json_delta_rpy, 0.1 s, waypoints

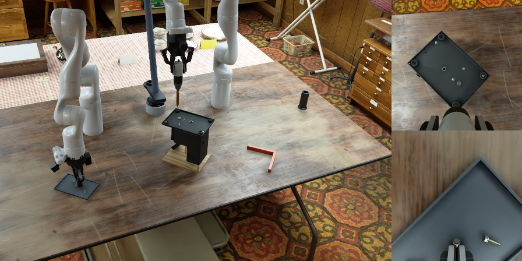R 413 -469 28, 0 0 -100, -100 -2 0, 2. L 314 -19 396, 30 -3 -95, -9 -100 0, 36. Camera 1738 -632 1211, -73 36 -58, 41 91 5

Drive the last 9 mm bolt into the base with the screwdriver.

{"right": {"position": {"x": 0.0, "y": 0.0, "z": -0.1}, "rotation": {"roll": 0.1, "pitch": 0.0, "yaw": -0.1}, "grip": 0.00}, "left": {"position": {"x": -0.4, "y": 0.1, "z": 0.3}, "rotation": {"roll": 0.0, "pitch": 0.0, "yaw": -0.5}, "grip": 0.00}}
